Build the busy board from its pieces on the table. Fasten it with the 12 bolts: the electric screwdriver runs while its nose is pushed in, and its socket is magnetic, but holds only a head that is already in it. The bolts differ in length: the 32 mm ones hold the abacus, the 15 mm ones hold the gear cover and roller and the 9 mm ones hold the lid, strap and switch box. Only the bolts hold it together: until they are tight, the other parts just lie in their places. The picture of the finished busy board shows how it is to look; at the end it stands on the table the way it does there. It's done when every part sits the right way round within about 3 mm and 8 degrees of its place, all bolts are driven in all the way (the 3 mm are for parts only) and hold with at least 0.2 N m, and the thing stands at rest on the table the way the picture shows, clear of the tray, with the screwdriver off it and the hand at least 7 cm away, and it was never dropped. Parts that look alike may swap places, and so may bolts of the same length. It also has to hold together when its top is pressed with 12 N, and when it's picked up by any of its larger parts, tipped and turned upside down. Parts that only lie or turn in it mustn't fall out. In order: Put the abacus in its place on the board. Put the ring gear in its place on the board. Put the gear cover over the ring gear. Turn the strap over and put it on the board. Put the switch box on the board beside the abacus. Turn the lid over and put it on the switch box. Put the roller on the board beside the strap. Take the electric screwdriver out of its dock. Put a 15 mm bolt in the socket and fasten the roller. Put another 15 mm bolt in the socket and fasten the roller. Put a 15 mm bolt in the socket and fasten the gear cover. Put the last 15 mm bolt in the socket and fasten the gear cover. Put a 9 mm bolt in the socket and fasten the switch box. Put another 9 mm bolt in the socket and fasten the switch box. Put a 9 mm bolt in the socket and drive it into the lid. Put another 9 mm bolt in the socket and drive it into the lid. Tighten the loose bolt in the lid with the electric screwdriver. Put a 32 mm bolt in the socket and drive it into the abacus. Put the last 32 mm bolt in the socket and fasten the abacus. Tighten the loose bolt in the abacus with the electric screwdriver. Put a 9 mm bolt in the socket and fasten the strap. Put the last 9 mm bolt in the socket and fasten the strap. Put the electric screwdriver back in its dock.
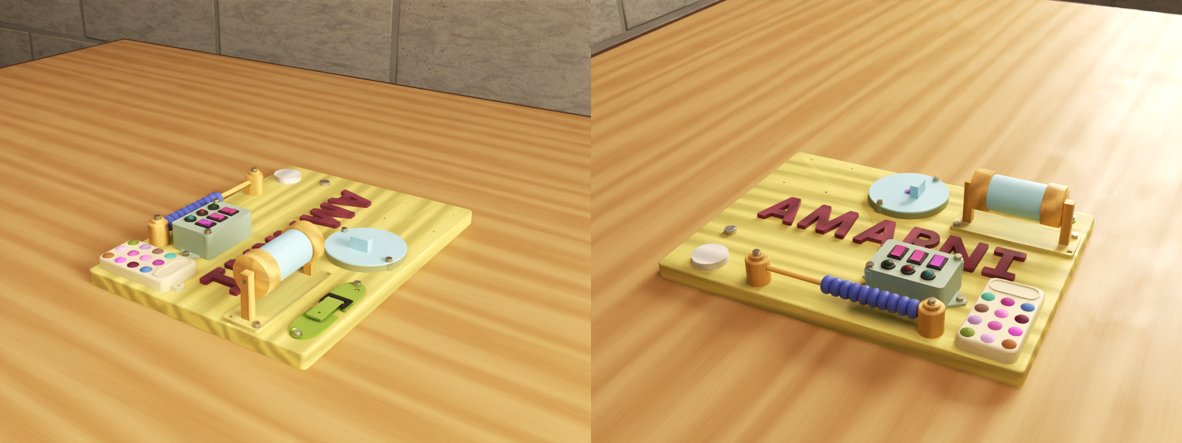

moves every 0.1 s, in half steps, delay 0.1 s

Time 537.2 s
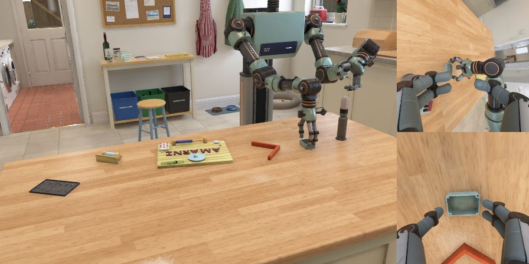C520 R617648613501600499521499402072t500455645i512544647m488544646e580592686 L657592631438558447434425495037t500528630i512474631m488474631e672599725

R501514502
hold
hold
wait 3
R498500501
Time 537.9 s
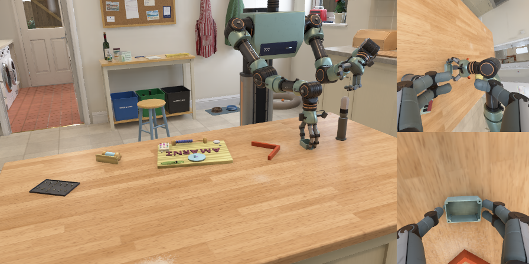C520 R617650613501600499521499402072t500455645i512544647m488544646e580591686 L657592631438558447434425495037t500528630i512474631m488474631e672599725

hold
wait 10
Rt500508500i500492500m500492500
Rt500502500i500499500m500498500
Rt500506500i500495500m500495500
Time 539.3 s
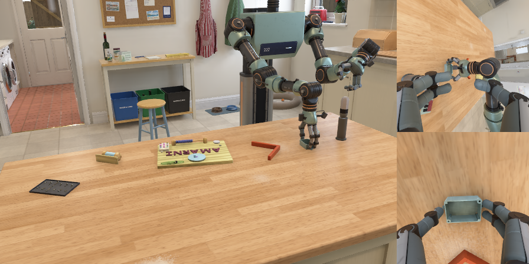C520 R617651613501600499521499402070t500456645i512543647m488543646e580591686 L657592631438558447434425495037t500528630i512474631m488474631e672599725

Rt500511498i500491499m500492499
Rt500515498i500488499m500489499
Rm500490499
Rt500514498i500488499m500488499
